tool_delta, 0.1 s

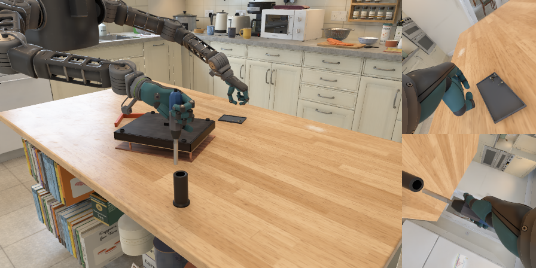R -62 272 717, 23 31 -92, 97 4 25, 0, tips 64 97 79, 22 58 92, 5 47 84, -12 53 86. L 172 466 1479, 3 100 -2, -90 4 43, 2, tips 17 -34 106, 19 -60 107, 7 -44 74, -10 -40 66. Base. Camera 521, 0 38 92, 100 1 0

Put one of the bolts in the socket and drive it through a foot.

R490501498500501500500t500499501i500498497m500499496r500499499 L500500500t500500500m500500500r500500500 B500500500
